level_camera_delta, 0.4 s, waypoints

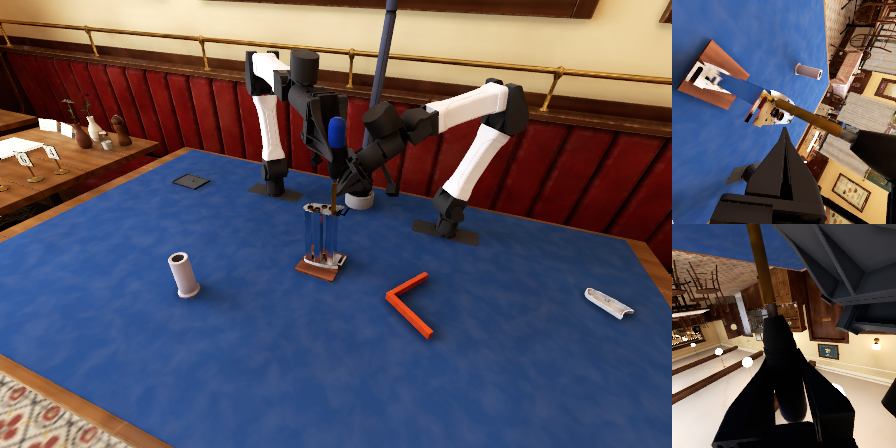R 13 245 581, 49 17 -85, 87 1 50, 34. L 13 358 618, -79 59 -16, -58 -81 -11, 0. Camera 560, 2 58 81, 100 -4 0

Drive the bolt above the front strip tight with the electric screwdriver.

R501502499501500501490 L500500500500500500500
